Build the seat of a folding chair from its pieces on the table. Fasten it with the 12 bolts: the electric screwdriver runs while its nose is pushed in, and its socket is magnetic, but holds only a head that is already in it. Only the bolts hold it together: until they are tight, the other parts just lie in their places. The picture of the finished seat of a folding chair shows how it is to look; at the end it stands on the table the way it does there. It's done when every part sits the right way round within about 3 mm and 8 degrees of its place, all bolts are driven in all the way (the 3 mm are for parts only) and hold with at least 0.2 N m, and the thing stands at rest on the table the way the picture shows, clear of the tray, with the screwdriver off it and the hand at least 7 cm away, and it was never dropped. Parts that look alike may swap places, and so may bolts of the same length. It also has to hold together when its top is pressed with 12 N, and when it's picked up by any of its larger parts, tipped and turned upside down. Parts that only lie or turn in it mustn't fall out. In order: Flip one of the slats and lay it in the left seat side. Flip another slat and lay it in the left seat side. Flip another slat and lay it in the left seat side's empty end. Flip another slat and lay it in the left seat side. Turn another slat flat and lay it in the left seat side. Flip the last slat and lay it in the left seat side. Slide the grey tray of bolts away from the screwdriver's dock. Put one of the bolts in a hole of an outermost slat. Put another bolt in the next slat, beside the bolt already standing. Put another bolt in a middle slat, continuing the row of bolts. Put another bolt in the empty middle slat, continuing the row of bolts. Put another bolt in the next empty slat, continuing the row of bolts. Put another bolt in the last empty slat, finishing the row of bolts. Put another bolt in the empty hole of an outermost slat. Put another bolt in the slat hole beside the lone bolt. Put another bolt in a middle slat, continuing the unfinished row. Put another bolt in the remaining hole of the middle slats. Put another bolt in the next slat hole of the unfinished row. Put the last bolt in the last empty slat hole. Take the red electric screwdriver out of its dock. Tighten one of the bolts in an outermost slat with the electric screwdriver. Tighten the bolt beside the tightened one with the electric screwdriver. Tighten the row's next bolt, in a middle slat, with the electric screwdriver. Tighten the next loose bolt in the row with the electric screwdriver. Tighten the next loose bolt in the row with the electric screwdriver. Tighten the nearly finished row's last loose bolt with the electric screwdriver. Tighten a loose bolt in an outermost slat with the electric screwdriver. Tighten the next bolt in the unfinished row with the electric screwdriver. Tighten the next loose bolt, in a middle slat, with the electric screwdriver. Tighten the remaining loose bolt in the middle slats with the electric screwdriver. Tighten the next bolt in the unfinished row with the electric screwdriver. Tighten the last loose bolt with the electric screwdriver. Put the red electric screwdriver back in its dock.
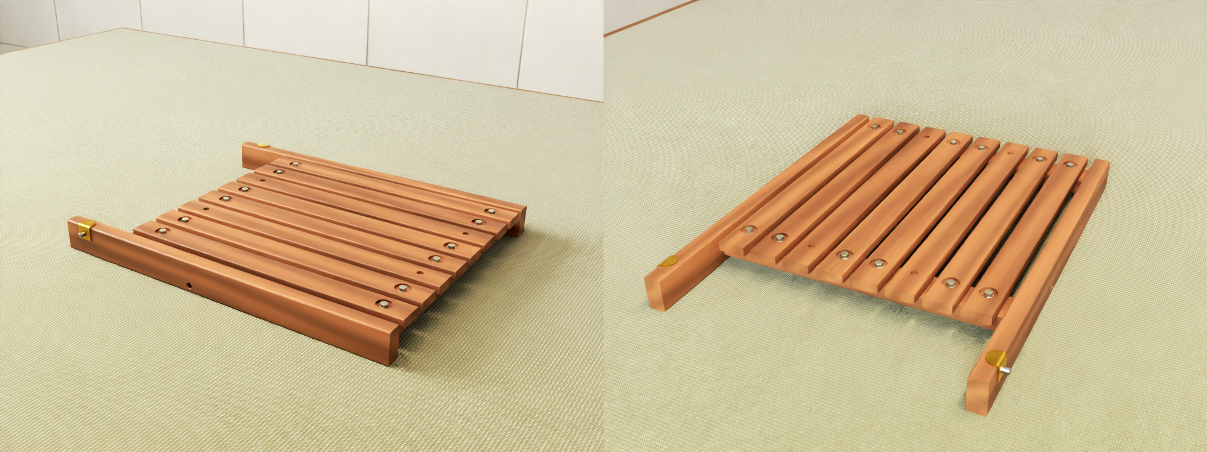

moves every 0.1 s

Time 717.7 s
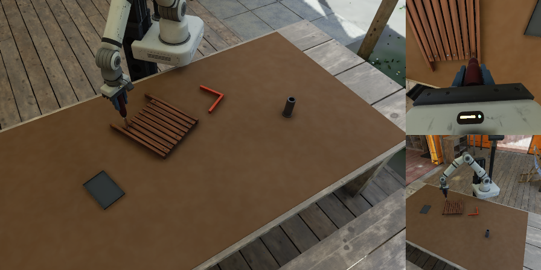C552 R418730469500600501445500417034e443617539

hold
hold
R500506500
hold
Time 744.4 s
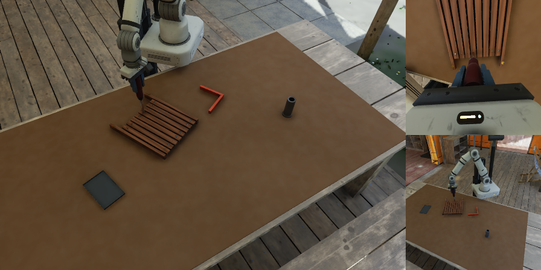C552 R433727491500600501445501417034e452605556

R500503500
R500503500
R500503500
R500505500
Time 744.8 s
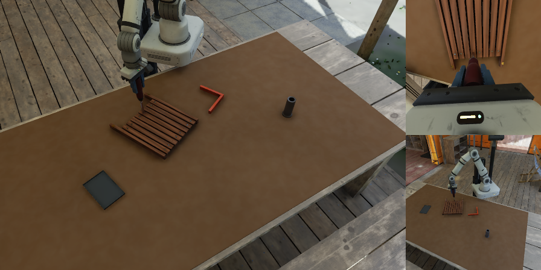C552 R433728491500600500445500417034e452606555

R500506500
R500505500
R500505500
R500505501
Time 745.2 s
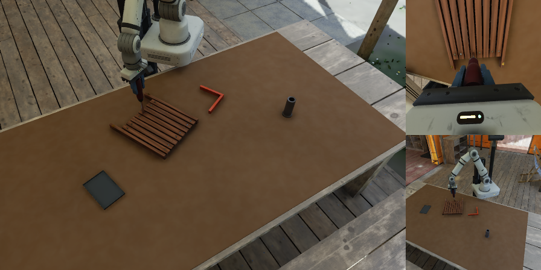C552 R433729491500600501445501417034e452606554

hold
hold
R500503500
hold
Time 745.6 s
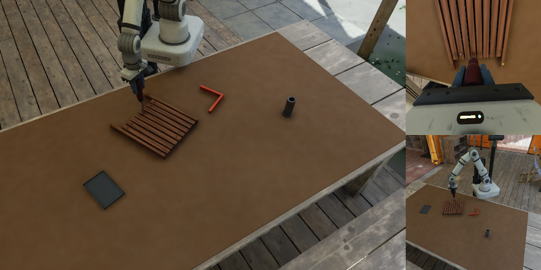C552 R433729491500600500445500417034e452606554

hold
R500504500
hold
R500505500
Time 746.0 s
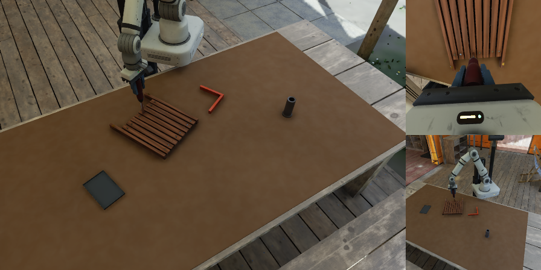C552 R433730491500600501445500417034e452606554

hold
hold
R500505500
hold
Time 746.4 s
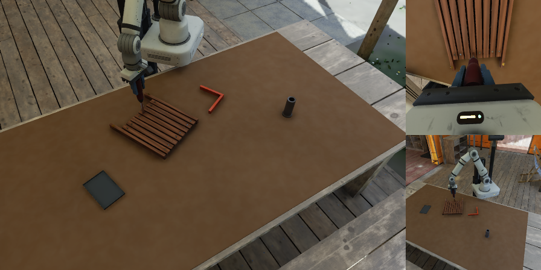C552 R433730491500600501445500417034e452606554

hold
R500505500
hold
R500505500
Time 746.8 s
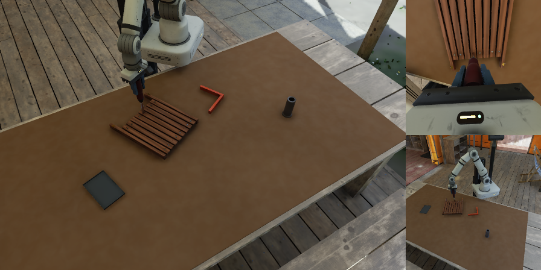C552 R433730491500600501445501417034e452607554

hold
R500506500
hold
hold
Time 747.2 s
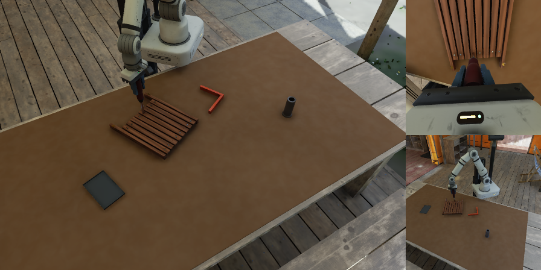C552 R433730491500600501445501417034e451607554

R500505500
hold
hold
R500505500
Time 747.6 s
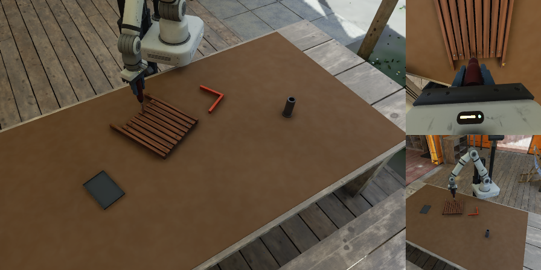C552 R433730491500600501445501417034e451607554

hold
R500505500
hold
R500506501
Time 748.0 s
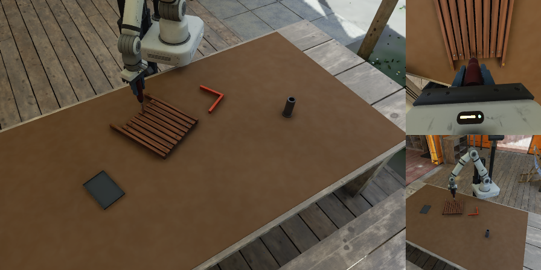C552 R433731491500600501445501417034e451607554

hold
hold
R500505500
hold
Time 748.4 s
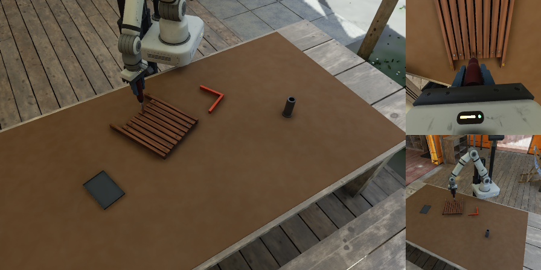C552 R433731491500600500445500416034e451607554

hold
hold
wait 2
R499505499501500500500
R496503494504500497500
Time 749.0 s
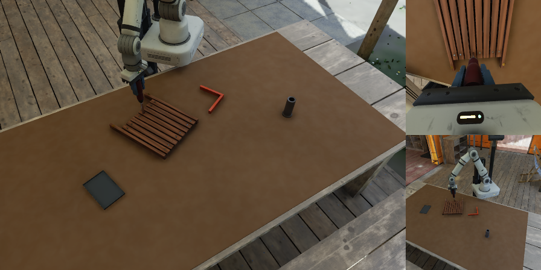C552 R433731490501600502445502416034e451607553

R492501488508500495500
R488502483512500492500
R487504480514500491500
R486506479514500491500
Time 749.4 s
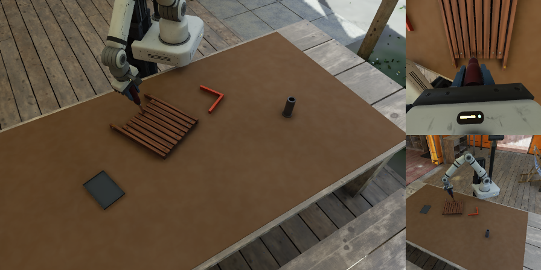C552 R429731483514597522447526419034e445615542

R487506480513500492500
R489505485510500493500
R493503490507500496500
R498497497502501499500
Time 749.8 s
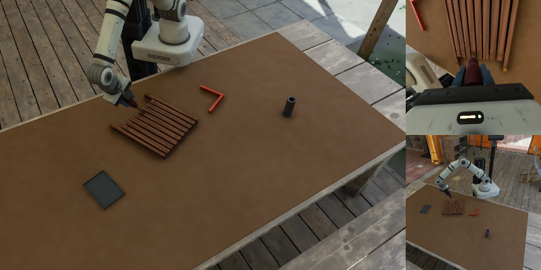C552 R425732478523590536450543425034e438628529

R503491505497500502500
R512485517492500505500
R521483527489500507500
R527484534486500509500
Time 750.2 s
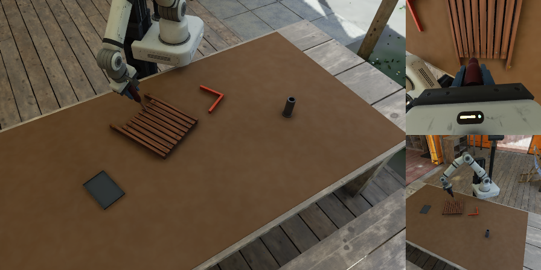C552 R431727486515596524447528420034e444617539

R528487537485500510500
R525491535486500510500
R521494530488500508500
R514497520491500506500
